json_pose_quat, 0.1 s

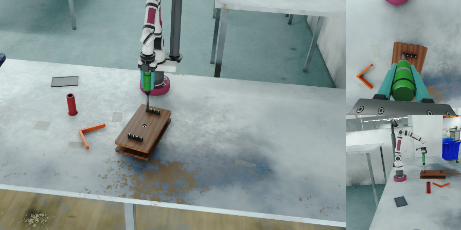R 315 9 220, 0 -1 -100, 17 99 -1, 34. Camera 1758 244 1191, -79 -6 -62, -11 99 4
{"arm": {"position": [0.315, 0.009, 0.220], "rotation": [0.000, 0.084, 0.996, -0.003], "gripper": 0.034}}

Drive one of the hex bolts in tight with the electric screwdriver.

{"arm": {"position": [0.315, 0.009, 0.216], "rotation": [0.002, 0.084, 0.996, -0.003], "gripper": 0.000}}
